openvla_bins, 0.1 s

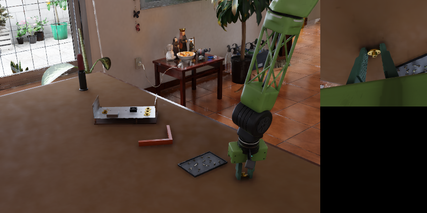R 276 235 1271, 2 83 55, -99 10 -11, 29. Base. Camera 725, -4 -92 -39

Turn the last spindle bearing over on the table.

128 129 127 122 127 127 67 128 128 128
